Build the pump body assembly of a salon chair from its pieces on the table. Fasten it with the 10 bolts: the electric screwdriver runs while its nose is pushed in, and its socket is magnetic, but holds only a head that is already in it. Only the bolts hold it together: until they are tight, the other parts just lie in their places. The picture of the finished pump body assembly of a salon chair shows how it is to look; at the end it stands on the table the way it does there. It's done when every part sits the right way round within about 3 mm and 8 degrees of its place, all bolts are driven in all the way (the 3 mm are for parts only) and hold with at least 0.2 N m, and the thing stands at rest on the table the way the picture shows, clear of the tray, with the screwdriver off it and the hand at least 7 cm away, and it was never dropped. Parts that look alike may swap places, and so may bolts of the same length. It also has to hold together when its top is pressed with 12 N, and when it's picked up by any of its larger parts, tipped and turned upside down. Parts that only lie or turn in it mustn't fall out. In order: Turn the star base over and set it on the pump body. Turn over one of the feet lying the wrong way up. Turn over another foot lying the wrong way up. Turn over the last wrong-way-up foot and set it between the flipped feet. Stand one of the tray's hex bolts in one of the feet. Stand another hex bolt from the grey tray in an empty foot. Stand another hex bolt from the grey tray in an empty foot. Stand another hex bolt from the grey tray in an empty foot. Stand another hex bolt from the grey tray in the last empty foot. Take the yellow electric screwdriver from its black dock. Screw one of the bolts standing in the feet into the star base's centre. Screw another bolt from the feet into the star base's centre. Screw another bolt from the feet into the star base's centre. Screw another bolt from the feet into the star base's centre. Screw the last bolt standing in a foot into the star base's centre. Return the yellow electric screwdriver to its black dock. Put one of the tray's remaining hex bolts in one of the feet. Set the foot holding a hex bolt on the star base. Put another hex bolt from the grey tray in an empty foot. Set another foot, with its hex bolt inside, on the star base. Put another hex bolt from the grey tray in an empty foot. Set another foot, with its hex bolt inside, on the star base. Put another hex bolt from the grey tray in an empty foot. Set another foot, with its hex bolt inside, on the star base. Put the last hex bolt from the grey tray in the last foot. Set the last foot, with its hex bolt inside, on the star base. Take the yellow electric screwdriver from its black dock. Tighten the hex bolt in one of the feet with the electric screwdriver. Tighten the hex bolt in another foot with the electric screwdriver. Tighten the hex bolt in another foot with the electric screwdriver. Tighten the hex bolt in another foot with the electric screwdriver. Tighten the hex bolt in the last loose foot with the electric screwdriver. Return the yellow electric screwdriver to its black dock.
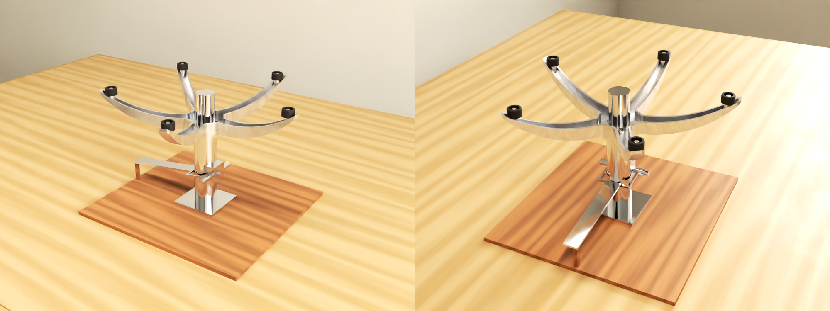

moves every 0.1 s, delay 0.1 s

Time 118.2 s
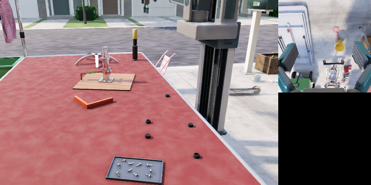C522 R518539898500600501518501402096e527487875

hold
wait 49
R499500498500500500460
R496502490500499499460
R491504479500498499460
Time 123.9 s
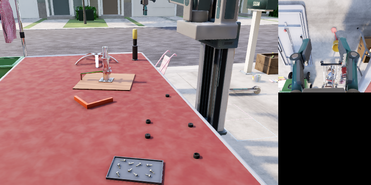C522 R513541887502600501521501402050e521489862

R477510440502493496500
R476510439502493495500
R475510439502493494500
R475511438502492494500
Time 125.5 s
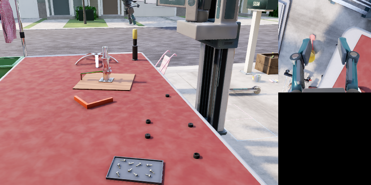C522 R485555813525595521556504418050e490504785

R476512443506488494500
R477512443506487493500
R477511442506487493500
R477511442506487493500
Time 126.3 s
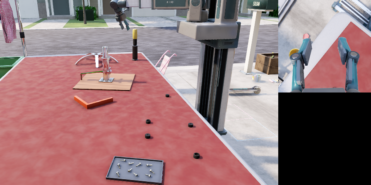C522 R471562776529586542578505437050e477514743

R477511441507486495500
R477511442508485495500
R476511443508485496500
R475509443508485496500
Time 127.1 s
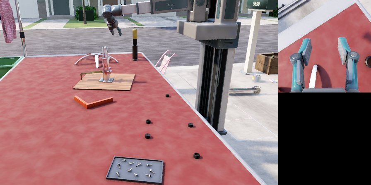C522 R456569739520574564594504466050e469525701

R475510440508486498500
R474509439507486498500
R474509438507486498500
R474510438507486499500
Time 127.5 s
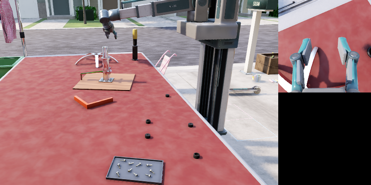C522 R448572717510567574599504483050e466532676

R475512438507487499500
R475512439506487500500
R475513440505488500500
R475514440505488500500
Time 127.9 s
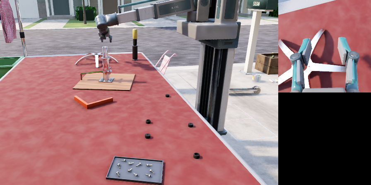C522 R440576697499561580600504498050e463538657

R476514441505489499500
R477514444504490499500
R480514451503492499500
R483515459503493500500
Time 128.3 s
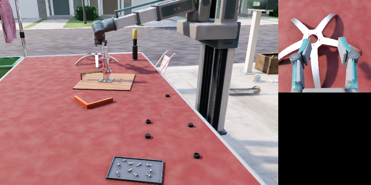C522 R433580679490556582599503510050e460544640

R488516470502495499500
R492516481
R496512490
hold
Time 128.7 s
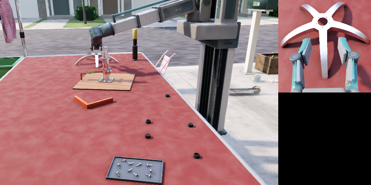C522 R429585669486554583599502516050e458550632

hold
hold
hold
hold
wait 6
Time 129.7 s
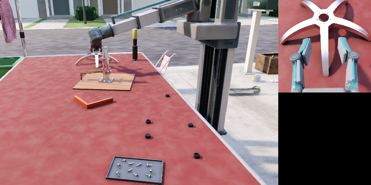C522 R429586668486555583599502516050e458550632

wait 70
R500502500500500500486
R501510498500499500500
R501519496
R500526496
R499529497
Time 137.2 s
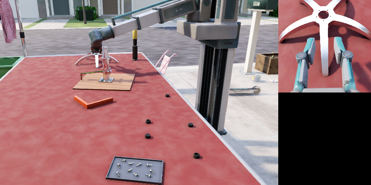C522 R429590668485555582599502516036e459552632

R499529499
R500527500
R500523500
R500520500
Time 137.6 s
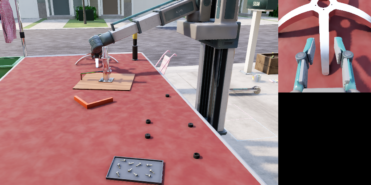C522 R429599667485554583599502517036e458560631

R500516500
R499512500
hold
R500505500
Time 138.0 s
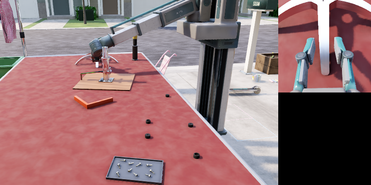C522 R429604667485555582599502517036e458565631

R500502500
R500501500500500500464
hold
hold
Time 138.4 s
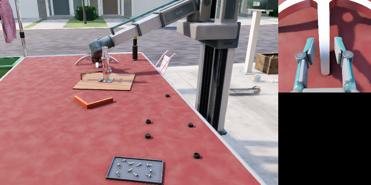C522 R429605667485555582599502517035e458566631

hold
hold
hold
hold
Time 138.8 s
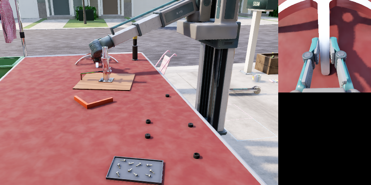C522 R429605667485555582599502517018e458566631

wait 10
R500497499
R501492498
R501485496
R502479494499500500500
R502474492499500500500
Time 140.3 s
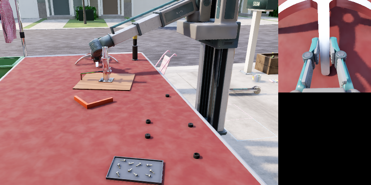C522 R429602667485555582599502517018e458563630

R502470491498500500500
R502468490496500499500
R502466490494500499500
R502465491491500499500
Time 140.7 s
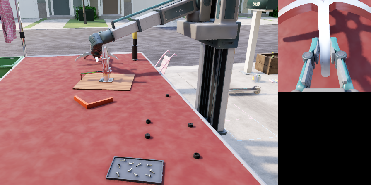C522 R429594664485558580599502517018e459555629

R502463491488500498500
R502462492485500498500
R501461493483500497500
R501462495480500497500
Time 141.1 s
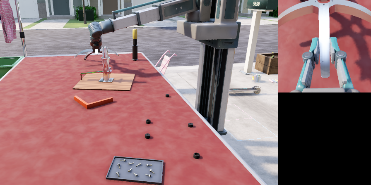C522 R430583662487568572599502516018e459541631

R501462497478499496500
R501462498475499496500
R501462499472499496500
R500464502470500495500
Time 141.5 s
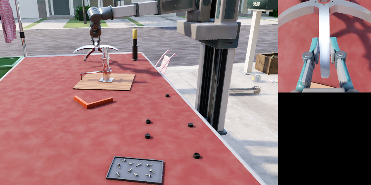C522 R430571661490583555599502516018e459523639

R499466504467500495500
R498469506466500494500
R497471507464500494500
R497472508463500494500
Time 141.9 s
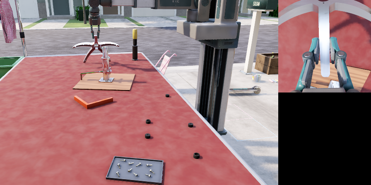C522 R430560662495597523599501516018e456507655

R498473510462500494500
R498476512462500494500
R497481517463500494500
R495487525465500495500
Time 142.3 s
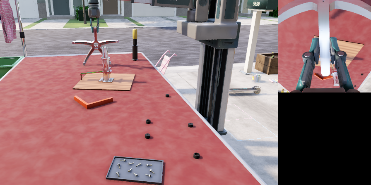C522 R429552666503598482599500515018e452499678

R493494539469500495500
R492501553474500496500
R490507565479500497500
R488511571483500498500
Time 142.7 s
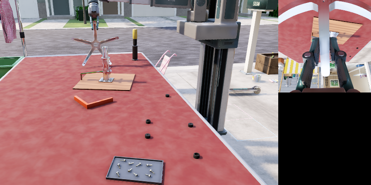C522 R427549676509585448599499516018e447503703

R487514575487500498500
R487515575490500498500
R487517574492500498500
R488520570493500499500
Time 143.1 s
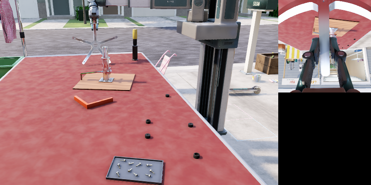C522 R423553699511575435599500516018e440512730

R489523566
R491527561497500500500
R493530555
R493534550
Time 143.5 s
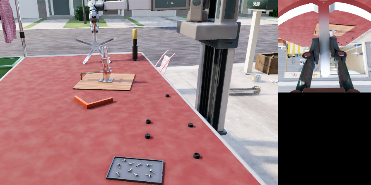C522 R419560721511570430599500516018e435520751

R493537546
R493539542
R494540538
R495539535
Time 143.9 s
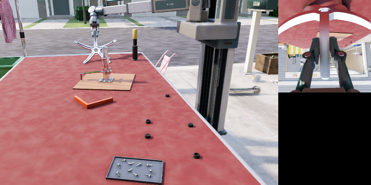C522 R416573738511570429599500516018e431533768

R497538532
R498537529
R498536525
R497535521
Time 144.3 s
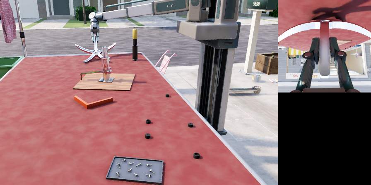C522 R414584747511570429599500515018e430541775

R496533518
R496531515
R497529513
R498526510
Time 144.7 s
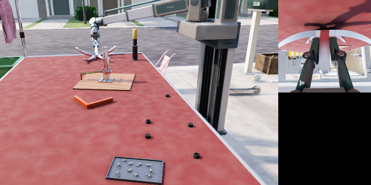C522 R413595754512570429599500516018e428551781

R499523508
R500520507
R500517505
R500514504
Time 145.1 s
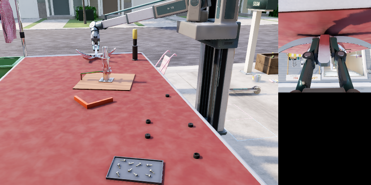C522 R413603757511570429599500515018e427559784

hold
hold
hold
hold
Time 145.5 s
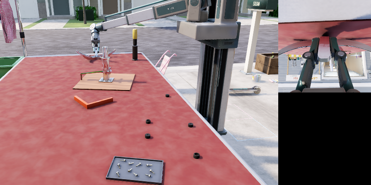C522 R413606757511570429599500516018e427561785

hold
R500501500
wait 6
R500501500500500500522
hold
hold
